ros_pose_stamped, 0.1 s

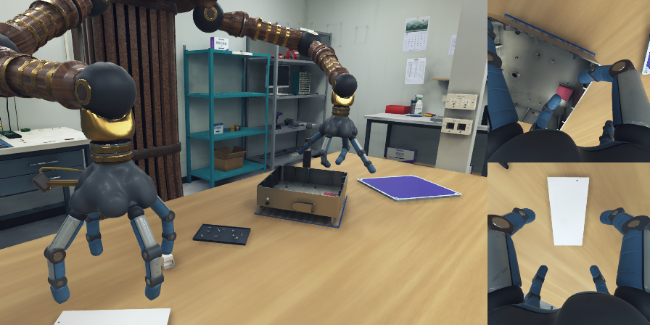R 735 -494 894, 0 0 -100, -5 100 0, 161, tips 0 -93 179, 88 0 179, 0 88 179, -88 0 179. L 638 363 895, -5 -3 -100, 0 100 -3, 54, tips 0 37 167, 145 0 158, 0 -37 167, -146 0 158. Base. Camera 1220 -706 1198, -67 70 -25, 72 70 1
right_pose: {position: {x: 0.7354, y: -0.4940, z: 0.8940}, orientation: {x: 0.025, y: -1.000, z: 0.000, w: 0.002}}
right_gripper: {position: 0.1612}
right_thumb: {thumb_x: 0.0000, thumb_y: -0.0927, thumb_z: 0.1792}
right_index: {index_x: 0.0881, index_y: -0.0001, index_z: 0.1792}
right_middle: {middle_x: 0.0000, middle_y: 0.0881, middle_z: 0.1792}
right_ring: {ring_x: -0.0881, ring_y: -0.0001, ring_z: 0.1792}
left_pose: {position: {x: 0.6384, y: 0.3627, z: 0.8953}, orientation: {x: -0.003, y: -1.000, z: 0.015, w: 0.025}}
left_gripper: {position: 0.0539}
left_thumb: {thumb_x: 0.0000, thumb_y: 0.0369, thumb_z: 0.1672}
left_index: {index_x: 0.1452, index_y: 0.0000, index_z: 0.1578}
left_middle: {middle_x: 0.0000, middle_y: -0.0366, middle_z: 0.1672}
left_ring: {ring_x: -0.1457, ring_y: 0.0000, ring_z: 0.1579}
base: {forward: 0.0000, left: 0.0000, turn_left: 0.000}

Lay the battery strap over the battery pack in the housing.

right_pose: {position: {x: 0.7354, y: -0.4942, z: 0.8942}, orientation: {x: 0.025, y: -1.000, z: 0.000, w: 0.002}}
right_gripper: {position: 0.1538}
right_thumb: {thumb_x: 0.0000, thumb_y: -0.0878, thumb_z: 0.1793}
right_index: {index_x: 0.0870, index_y: -0.0001, index_z: 0.1793}
right_middle: {middle_x: 0.0000, middle_y: 0.0870, middle_z: 0.1793}
right_ring: {ring_x: -0.0870, ring_y: -0.0001, ring_z: 0.1793}
left_pose: {position: {x: 0.6117, y: 0.4065, z: 0.8949}, orientation: {x: -0.082, y: -0.996, z: 0.013, w: 0.024}}
left_gripper: {position: 0.0543}
left_thumb: {thumb_x: 0.0000, thumb_y: 0.0371, thumb_z: 0.1672}
left_index: {index_x: 0.1455, index_y: 0.0000, index_z: 0.1576}
left_middle: {middle_x: 0.0000, middle_y: -0.0369, middle_z: 0.1674}
left_ring: {ring_x: -0.1447, ring_y: 0.0000, ring_z: 0.1581}
base: {forward: 0.0000, left: -0.0001, turn_left: 0.000}
